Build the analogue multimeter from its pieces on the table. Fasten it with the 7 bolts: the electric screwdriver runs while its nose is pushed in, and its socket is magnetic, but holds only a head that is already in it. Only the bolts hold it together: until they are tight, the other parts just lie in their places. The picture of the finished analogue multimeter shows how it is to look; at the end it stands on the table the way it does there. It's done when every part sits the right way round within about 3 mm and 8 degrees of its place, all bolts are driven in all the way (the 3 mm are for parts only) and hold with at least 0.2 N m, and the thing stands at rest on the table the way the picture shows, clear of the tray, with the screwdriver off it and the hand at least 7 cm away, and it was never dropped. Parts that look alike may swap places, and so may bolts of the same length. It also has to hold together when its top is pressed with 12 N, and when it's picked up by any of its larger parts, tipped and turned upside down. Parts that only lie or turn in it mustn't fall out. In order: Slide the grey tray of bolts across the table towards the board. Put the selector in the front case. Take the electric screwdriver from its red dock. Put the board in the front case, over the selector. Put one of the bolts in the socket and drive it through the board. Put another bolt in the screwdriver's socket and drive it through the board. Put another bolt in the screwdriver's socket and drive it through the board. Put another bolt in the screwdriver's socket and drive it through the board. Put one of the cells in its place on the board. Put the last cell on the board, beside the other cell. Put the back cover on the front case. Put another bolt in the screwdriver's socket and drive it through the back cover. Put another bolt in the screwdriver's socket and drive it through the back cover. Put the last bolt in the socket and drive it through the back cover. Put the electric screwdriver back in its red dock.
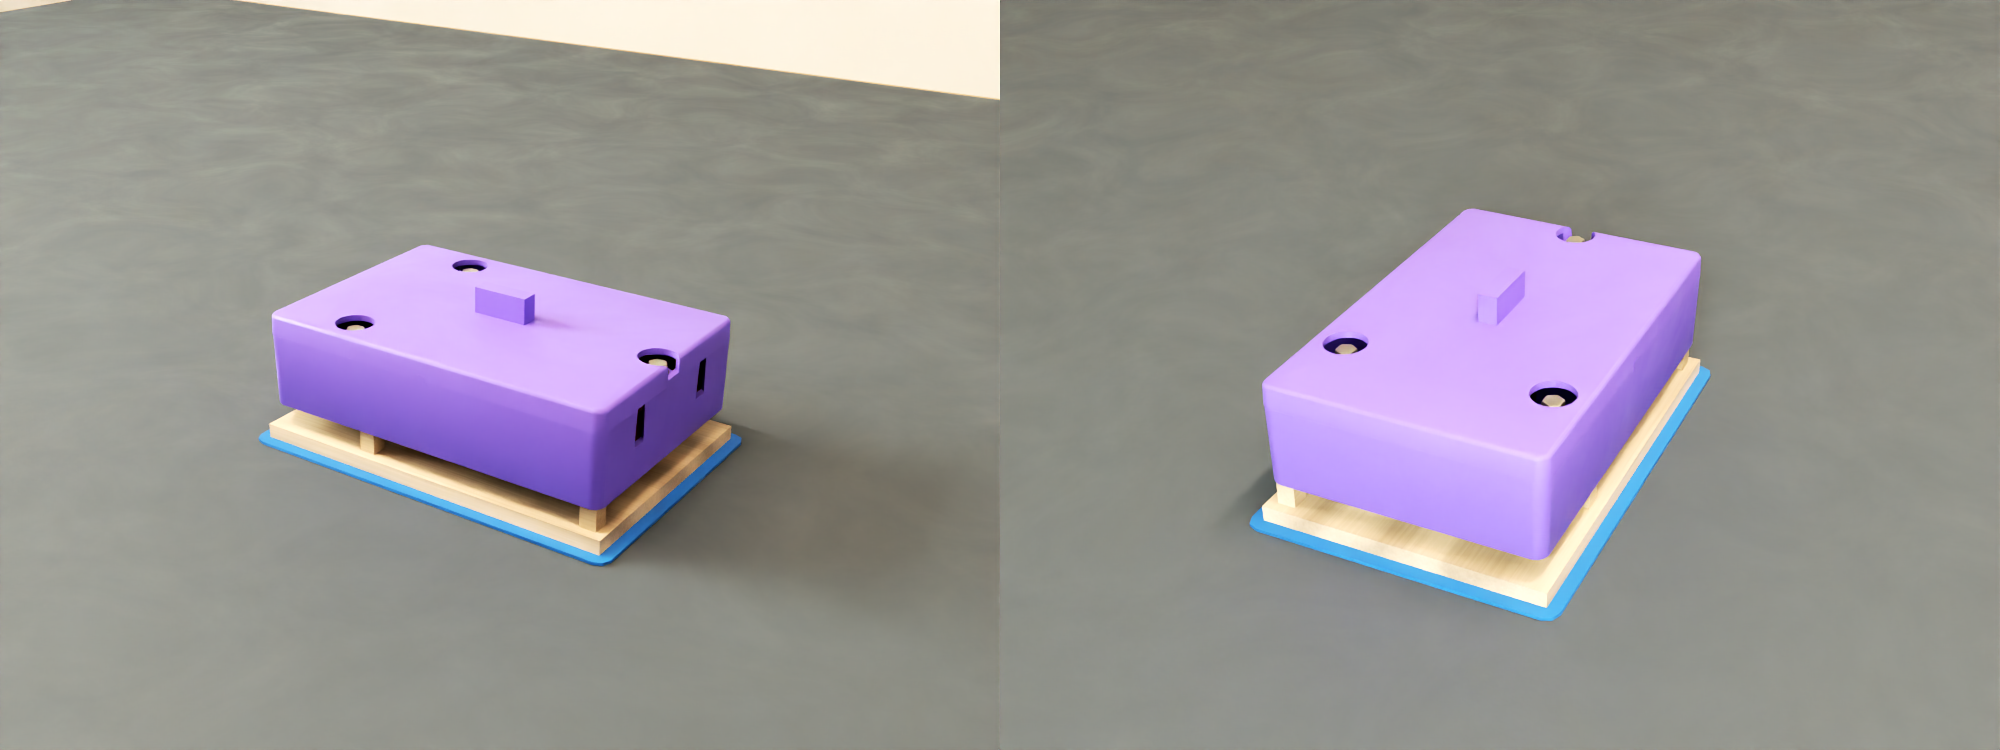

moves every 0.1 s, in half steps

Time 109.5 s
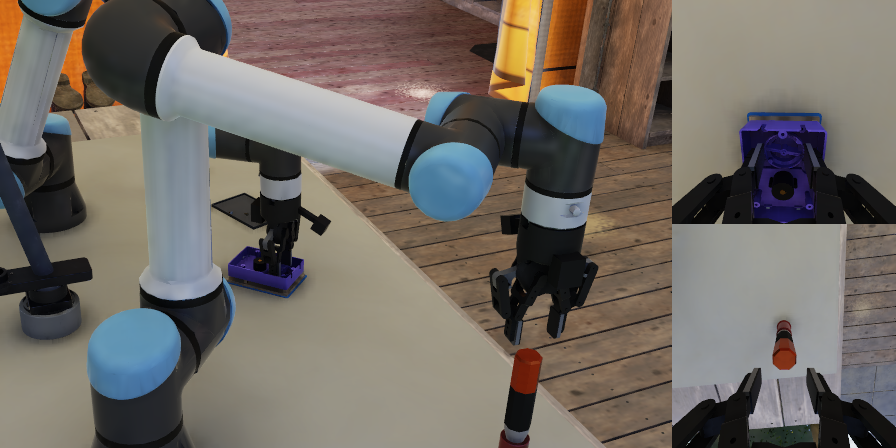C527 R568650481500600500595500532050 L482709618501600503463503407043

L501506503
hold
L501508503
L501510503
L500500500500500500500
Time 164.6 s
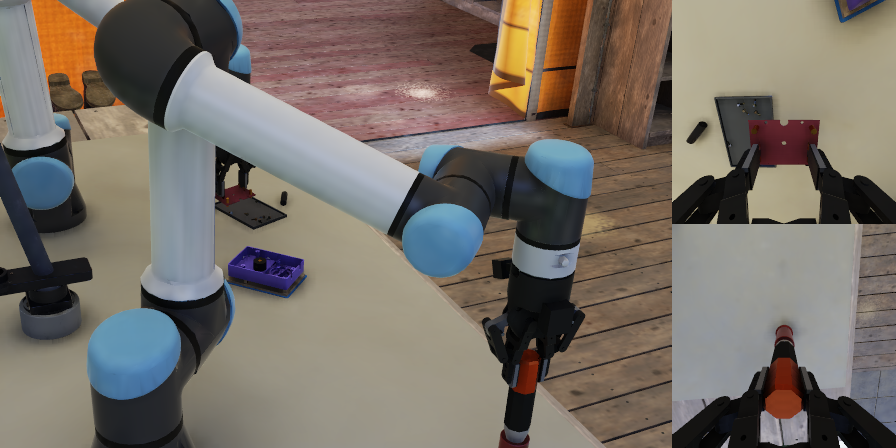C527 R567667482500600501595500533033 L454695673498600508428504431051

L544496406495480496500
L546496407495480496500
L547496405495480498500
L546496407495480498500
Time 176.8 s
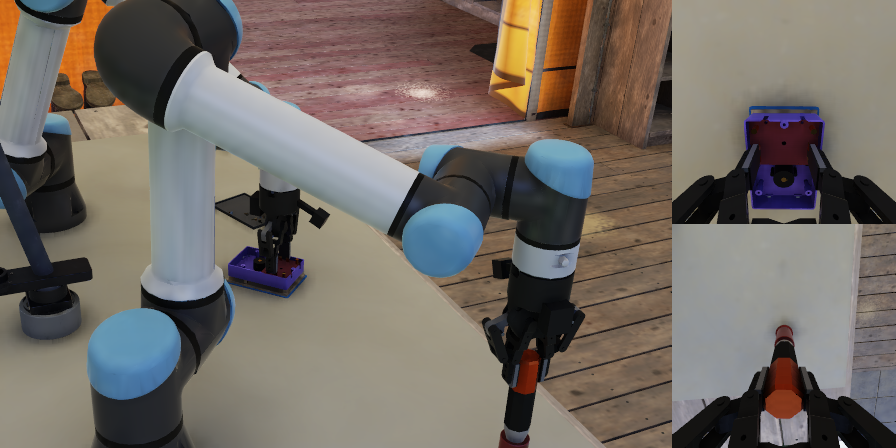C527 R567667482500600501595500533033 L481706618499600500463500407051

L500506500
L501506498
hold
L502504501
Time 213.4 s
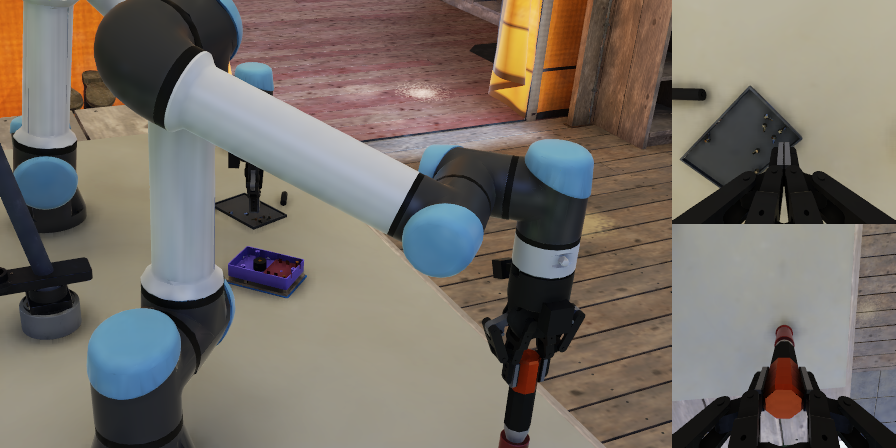C527 R567667482500600501595500533033 L465707678500600499502499400000

hold
L500500500500500500500
hold
hold
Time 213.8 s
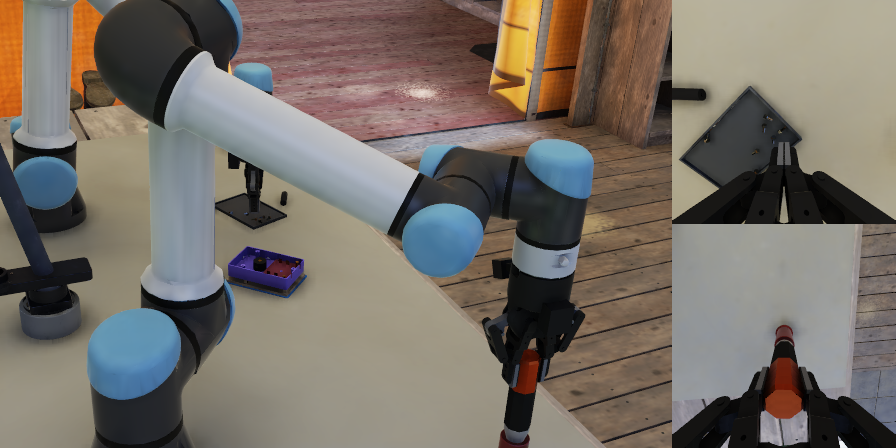C527 R567667482500600501595500533033 L465707678500600500502500400000

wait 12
L500502500
L500508500
L500512500
L500512500
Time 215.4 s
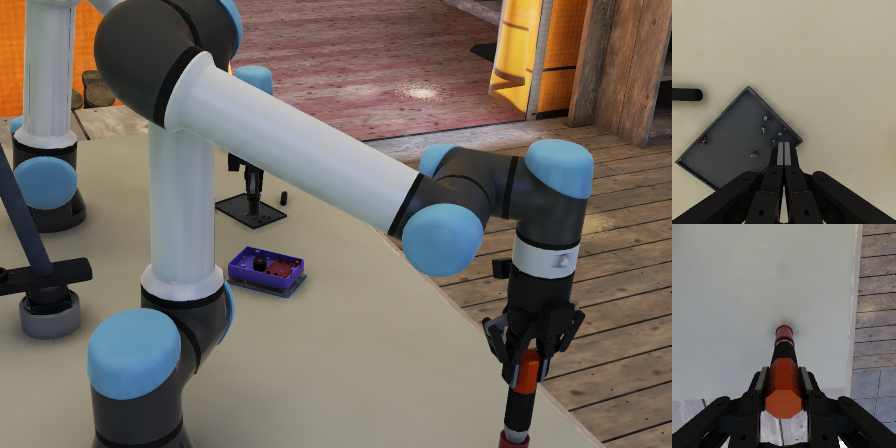C527 R567667482500600501595500533033 L465709678500600500502500400000

L502512501
L500512500
L500510500
L500508500
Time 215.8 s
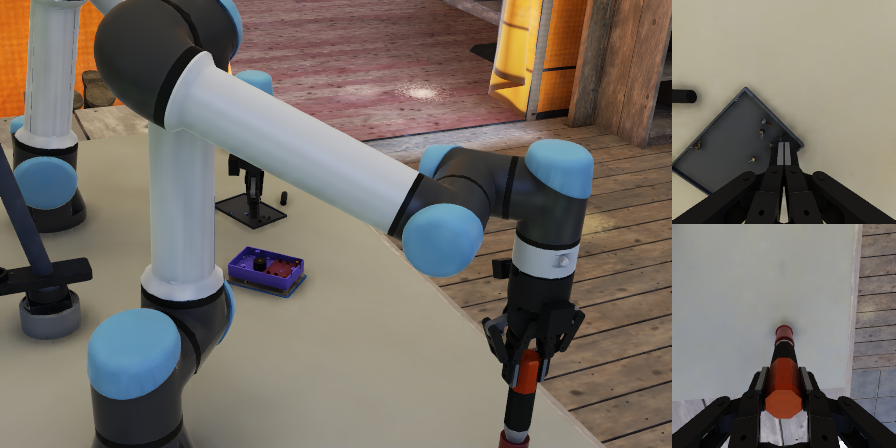C527 R567667482500600501595500533033 L465711678500600500502500400000

L500508500
L500506500
L500506500
L499504502
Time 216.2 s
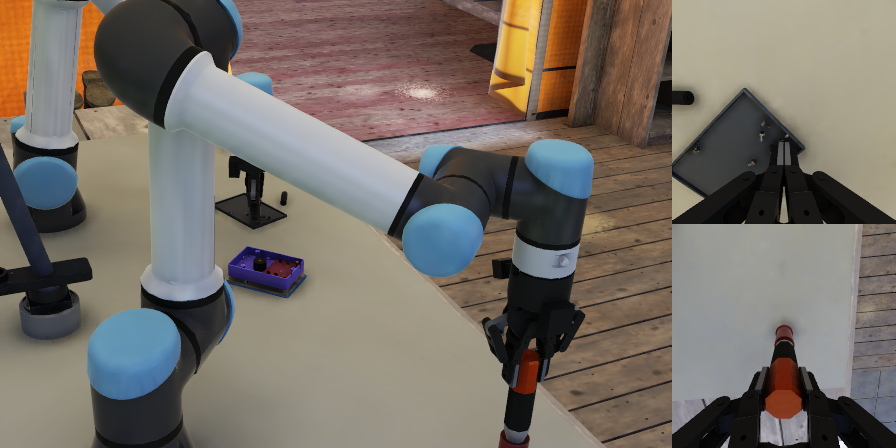C527 R567667482500600501595500533033 L465712678501600500502500400000

L500500500
L500502500
hold
hold
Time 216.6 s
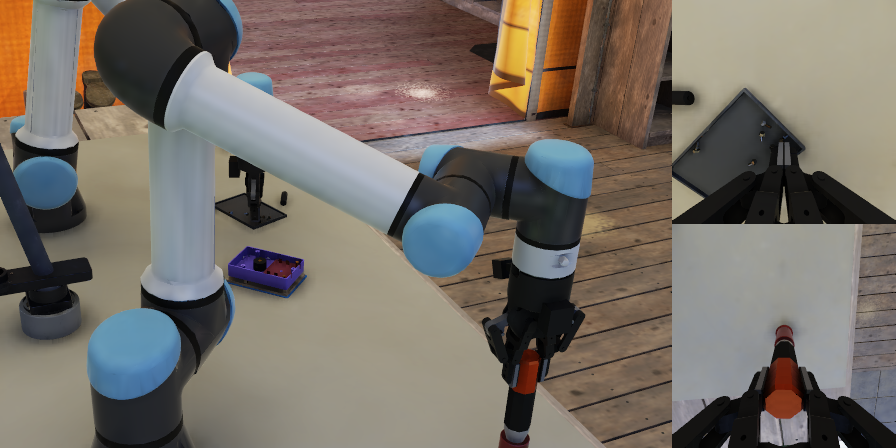C527 R567667482500600501595500533033 L465712678500600500502500400000

hold
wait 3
L498500499
L500494500
L494480508
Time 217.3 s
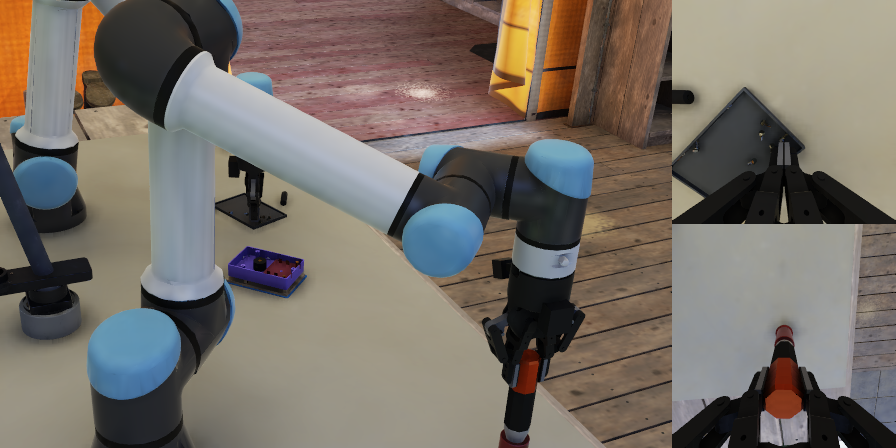C527 R567667482500600501595500533033 L465712678500600500502500400000

L483466519500500500514
L477464527500500500510
L473474532
L475486526
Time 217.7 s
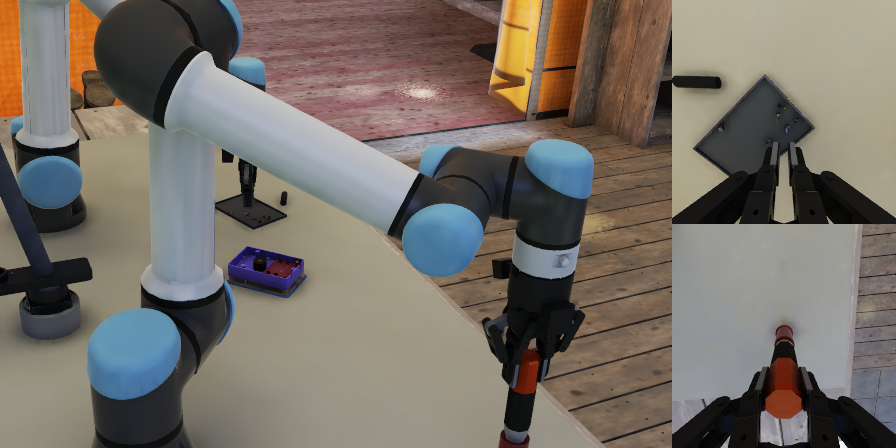C527 R567667482500600501595500533033 L460705683501600500502500400010

L484496517
L491502509
hold
hold
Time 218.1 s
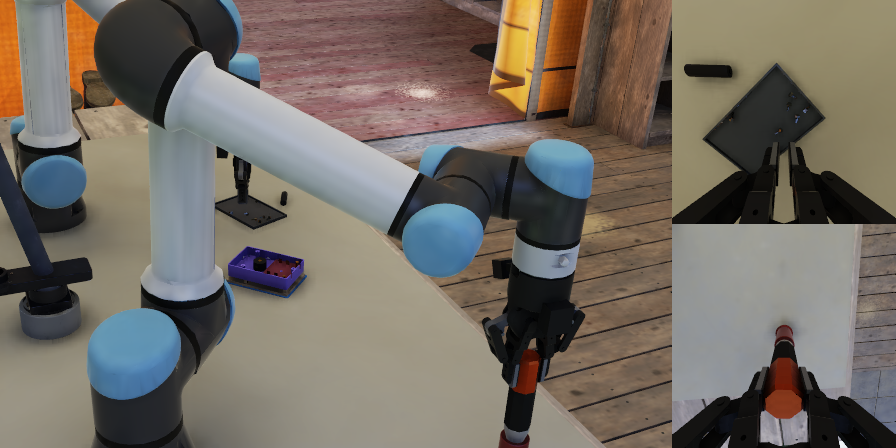C527 R567667482500600501595500533033 L458705686500600500502500400010

hold
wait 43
L501500498
L505498494501504503500
L510500487499508506500
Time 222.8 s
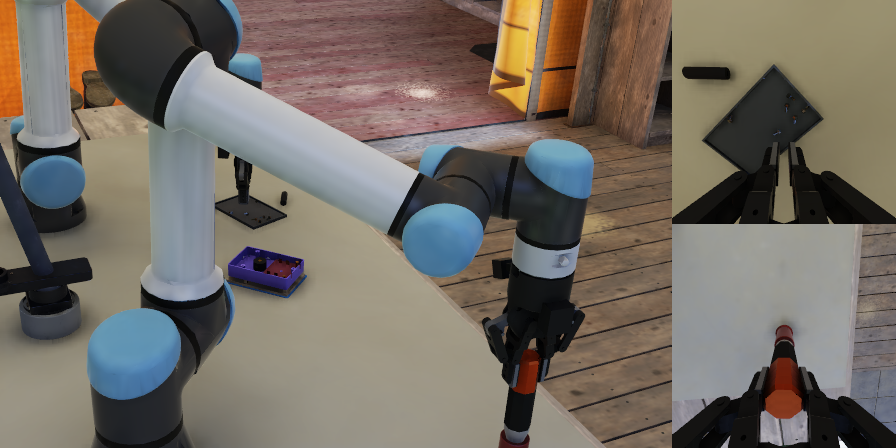C527 R567667482500600501595500533033 L459705685499600500500500400010

L517506481500512509500
L516510483500512509500
L510510487499510506500
L506508496499506502500
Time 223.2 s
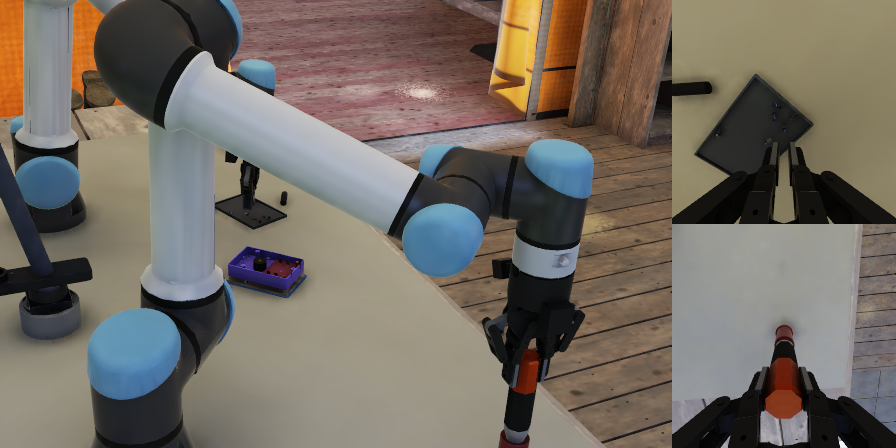C527 R567667482500600500595500533033 L462707682493600500492500400010

L503504499
hold
L500500500500500500500
L500500500
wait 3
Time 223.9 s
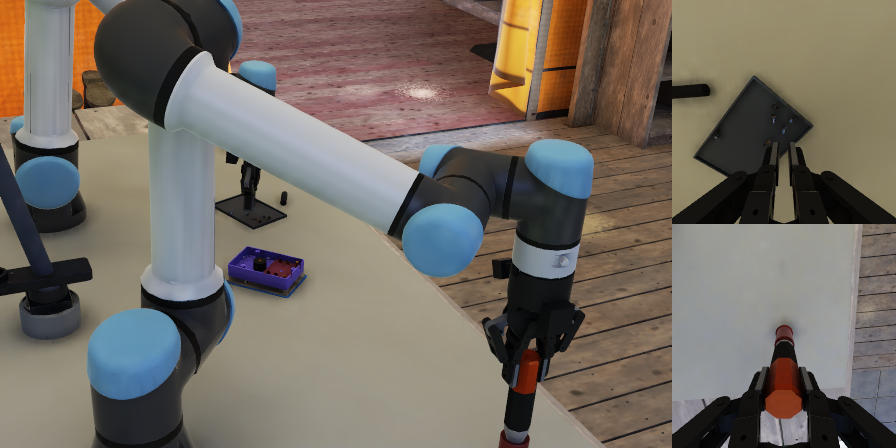C527 R567667482500600501595500533033 L462707682493600500492500400010

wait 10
L500504500
L500508500501502498500
L500512500
L500512500499502497500
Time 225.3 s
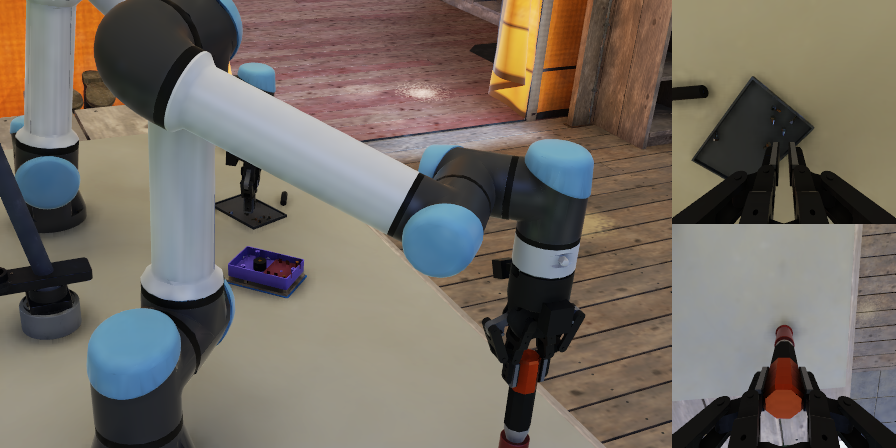C527 R567667482500600501595500533033 L462708682494600501491500400010

L498514499
L500512500499502497500
L502512501
L502512501499502497500
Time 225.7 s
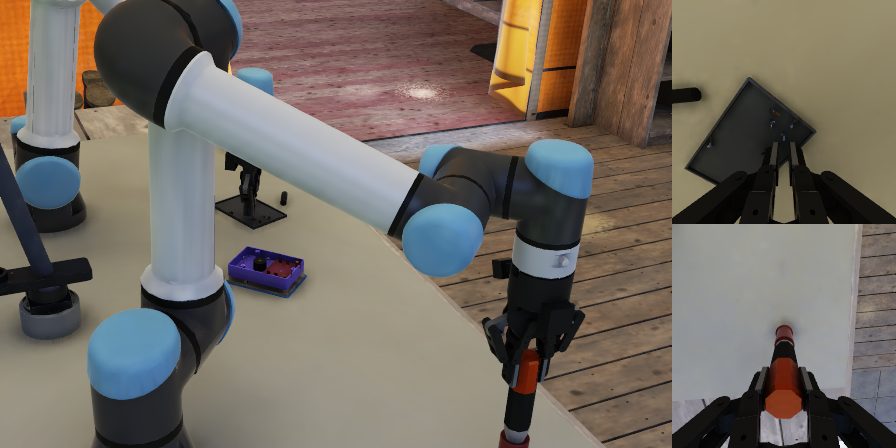C527 R567667482500600501595500533033 L462711682496600500490499401010

L500510500
L500510500501500498500
L500508500
hold
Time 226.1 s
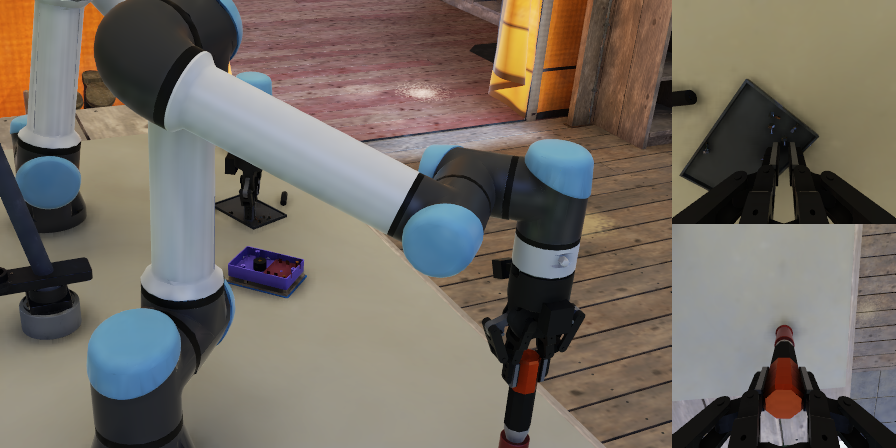C527 R567667482500600501595500533033 L462713682497600500489500401010

L500500500
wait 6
L498502499
hold
L498504499
L498506499
L500500500
hold
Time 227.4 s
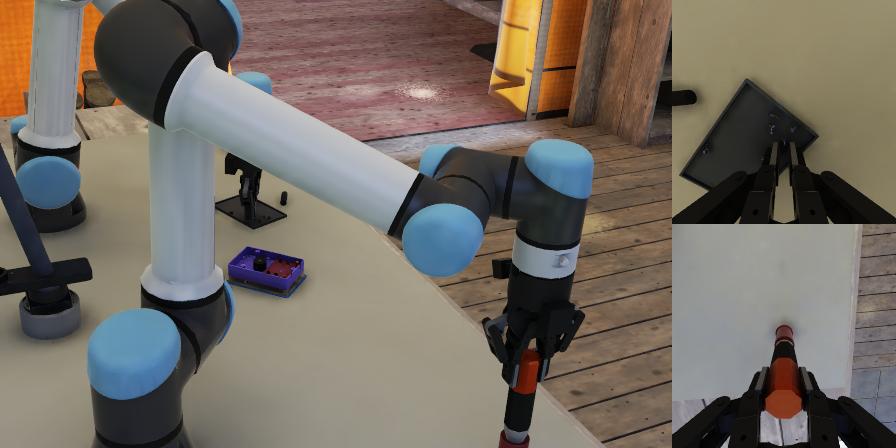C527 R567667482500600501595500533033 L462713682497600500489500401010

hold
hold
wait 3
L498498499
L498496499
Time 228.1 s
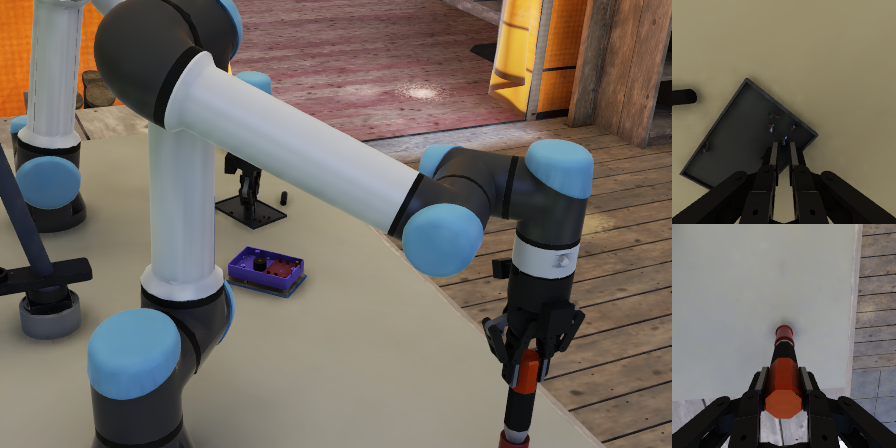C527 R567667482500600501595500533033 L462713682497600500489500401010

L500490500
L500484500
L500480500
L500480500
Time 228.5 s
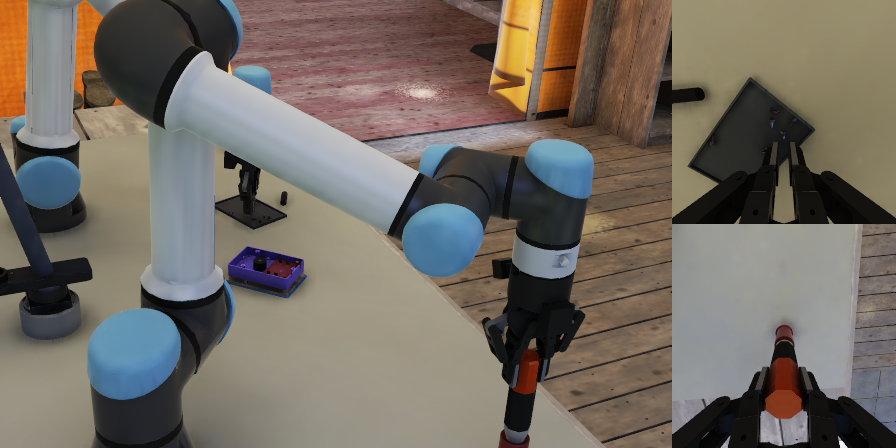C527 R567667482500600501595500533033 L462709682497600500489500401010

L500482500
L500486500
L500492500
hold
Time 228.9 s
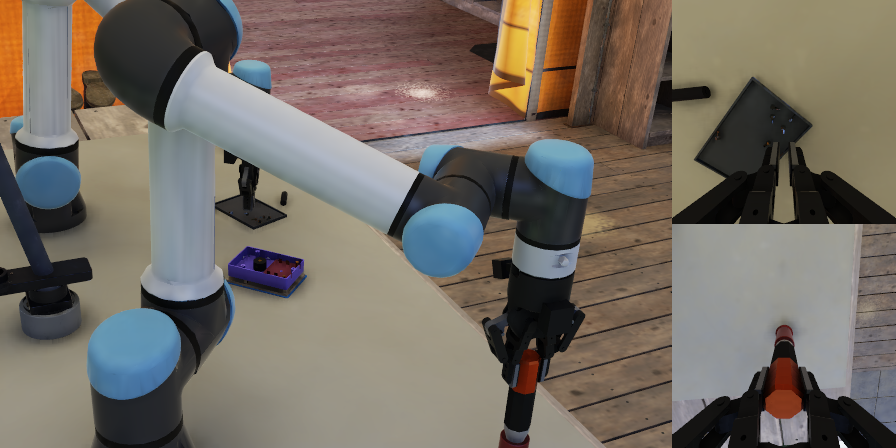C527 R567667482500600501595500533033 L462707682497600500489500401010

hold
hold
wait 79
L501502498500500500490
L502506496500496500500
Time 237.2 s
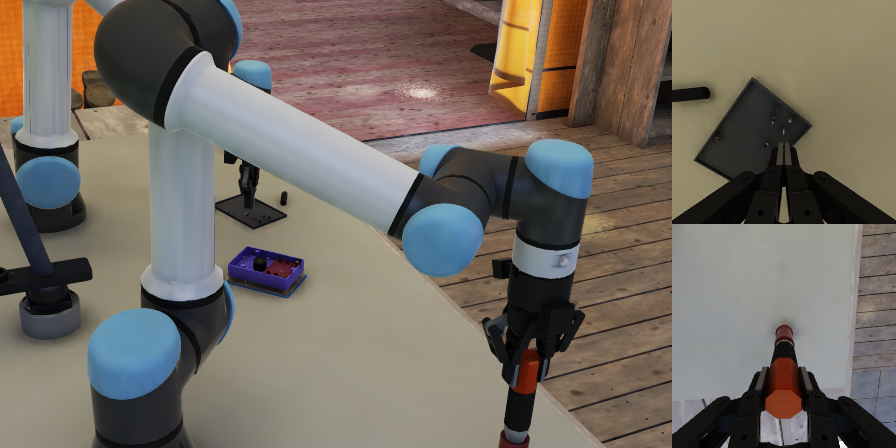C527 R567667482500600501595500533033 L462707681497600500490500401000

L504508495501494498500
L505508494499494497500
L505508494499494497500
L505510494501494498500
